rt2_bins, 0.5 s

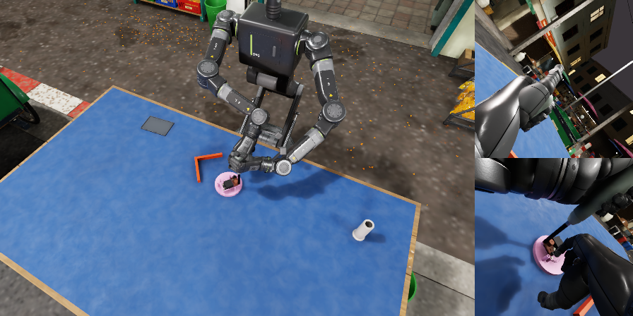R 549 121 68, 13 -8 -99, 99 -10 14, 47, tips 15 4 123, 15 89 124, 6 43 74, -10 40 66, -21 39 59. L 617 86 232, -19 -96 22, -97 16 -16, 0, tips 69 -94 79, 21 -42 83, 6 -33 73, -11 -30 68, -28 -42 72. Base. Camera 1176 413 1065, -52 -27 -81, -45 89 -1

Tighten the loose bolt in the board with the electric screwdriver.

0 128 128 128 128 128 128 131 128 128 128 128 128 128 128 128 128 128 128 128 128 128 128 128 128 128 128 128 128 255 128 128 128 128 128 128 128 128 128 128 128 128 128 128 128 128 128 128
